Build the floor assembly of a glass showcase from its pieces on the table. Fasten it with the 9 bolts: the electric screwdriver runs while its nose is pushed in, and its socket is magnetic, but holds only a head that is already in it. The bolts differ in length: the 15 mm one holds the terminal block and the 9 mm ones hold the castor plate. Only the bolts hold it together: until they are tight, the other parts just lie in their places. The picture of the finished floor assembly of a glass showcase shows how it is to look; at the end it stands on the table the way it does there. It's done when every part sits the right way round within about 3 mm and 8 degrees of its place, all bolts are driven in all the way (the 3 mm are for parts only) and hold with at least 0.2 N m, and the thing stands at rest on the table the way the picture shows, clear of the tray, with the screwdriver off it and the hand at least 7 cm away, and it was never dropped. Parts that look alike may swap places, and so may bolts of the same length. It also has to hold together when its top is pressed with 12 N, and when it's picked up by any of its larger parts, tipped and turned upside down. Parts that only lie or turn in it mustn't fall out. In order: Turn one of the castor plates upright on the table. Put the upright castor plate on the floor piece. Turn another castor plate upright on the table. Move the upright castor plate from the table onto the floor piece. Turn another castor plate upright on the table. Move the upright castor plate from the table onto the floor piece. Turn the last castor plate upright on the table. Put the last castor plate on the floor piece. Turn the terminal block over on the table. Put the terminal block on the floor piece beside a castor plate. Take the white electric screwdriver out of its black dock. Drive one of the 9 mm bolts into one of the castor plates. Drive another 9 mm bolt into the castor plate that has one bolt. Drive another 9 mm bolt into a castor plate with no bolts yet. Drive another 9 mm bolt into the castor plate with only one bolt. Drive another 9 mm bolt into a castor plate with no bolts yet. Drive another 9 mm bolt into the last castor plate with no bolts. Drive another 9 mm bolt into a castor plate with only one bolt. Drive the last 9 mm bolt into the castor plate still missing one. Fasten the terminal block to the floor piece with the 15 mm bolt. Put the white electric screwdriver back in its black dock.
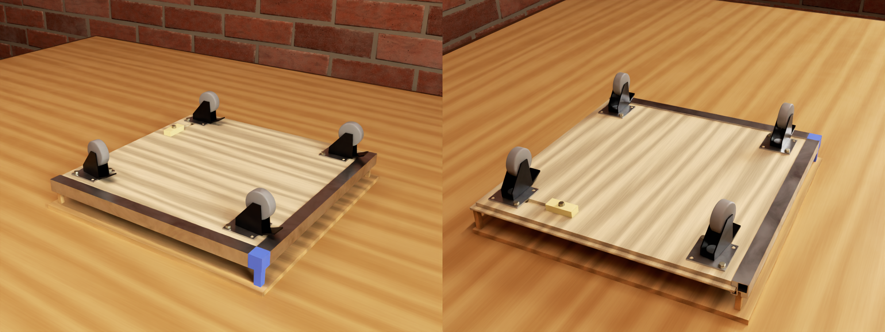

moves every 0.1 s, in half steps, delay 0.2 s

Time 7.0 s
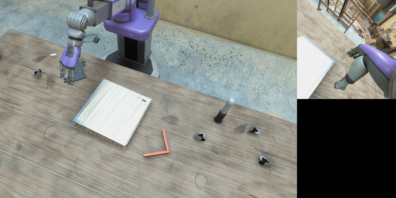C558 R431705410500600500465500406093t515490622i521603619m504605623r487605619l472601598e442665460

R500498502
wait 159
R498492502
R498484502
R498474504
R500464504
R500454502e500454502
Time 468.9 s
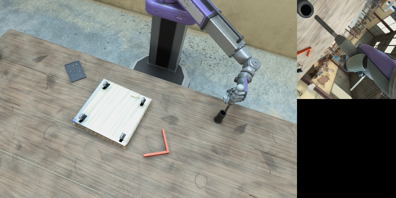C558 R601714387406505468533515407000t536562603i519531573m506529574r492525570l480527571e624698449

hold
hold
hold
hold
hold
hold
hold
hold
hold
hold
hold
Rr499503483
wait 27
Ri500498495
Rr499503484
hold
hold
hold
hold
hold
R494492505
R483482511498500496500
R464468517496500496500
R442454525494502496500
R427448532492502495500
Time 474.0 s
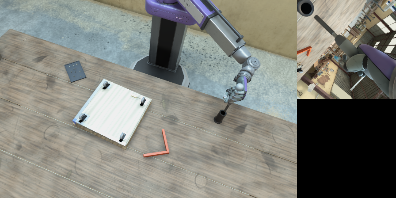C558 R599712389406506467533513407000t536562603i519531573m506529574r492525570l480527571e621695451

R421446537492502495500
R416450541492504495500
R412456543492504497500
R408458544492504497500
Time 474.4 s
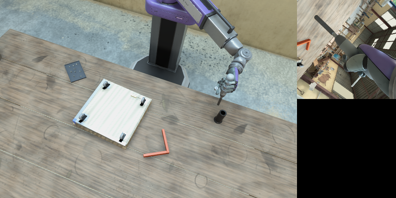C558 R583701395405507468532508406000t536562603i519531573m506529574r492525570l480527571e606687460

R412462545494504498500
R410468543494506498500i500498496
R406472542494508499500
R407474532494508499500
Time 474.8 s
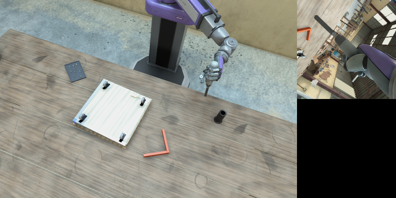C558 R564693405405507470530502405000t536562603i519531573m506529574r492525570l480527571e590682469

R413480511494508499500
R414486491496510500500
R411490486496510500500
R407492490496510500500
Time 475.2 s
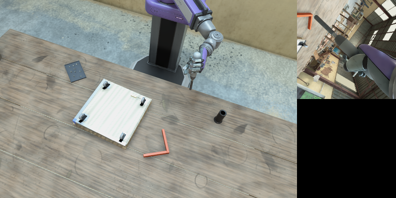C558 R545689409403506475525498403000t536562603i519531574m506529574r492525570l480527571e575680471

R402496498498512502500i500499495
R402500500500512502500
R400504502500512500500
R401506504500512500500
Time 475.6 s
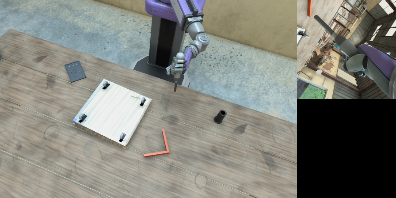C558 R524688408401504483516496401000t536562603i519531573m506529574r492525570l480527571e561680468

R407508508500512500500
R411512512502510500500
R410514516502512500500
R410516520502512500500
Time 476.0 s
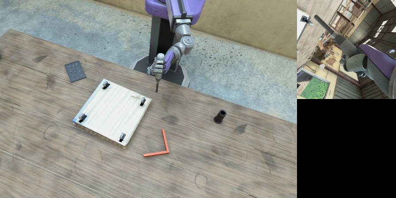C558 R504690409400503492508497400000t536562603i519531573m506529574r492525570l480527571e548682466

R412516523502512500500
R411518527502512498500i501499496
R411520529504512498500
R413522535504512498500
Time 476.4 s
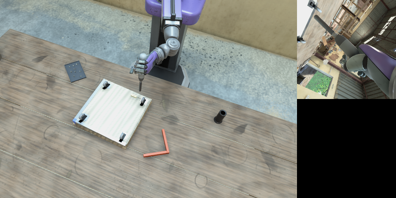C558 R485694414400502501499498400000t536562603i519531573m506529574r492525570l480527571e535685466

R414522539504512498500i500499498
R414522541504512498500i500500499
R416524541504512498500
R418526545504512496500i500500499
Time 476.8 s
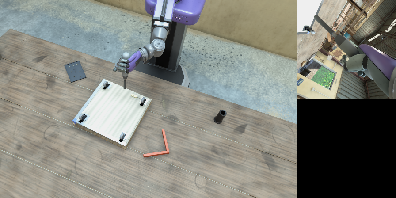C558 R466699421400502509491502400000t536562603i519532574m506529574r492525570l480527571e522689469

R422528550504512498500t499503499l502499477
R425530552504512498500
R429532554504512496500i500499499
R431532556504512496500r499503485
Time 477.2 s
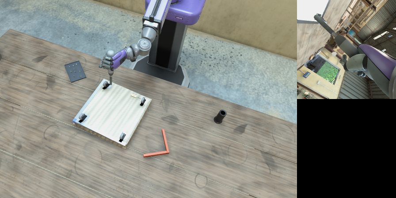C558 R448705431402501518482505402000t535563603i519532574m506529574r492525570l480527571e509693473

R435532561504512496500
R437534561506512495500
R439540561506512495500
R441542561504512494500
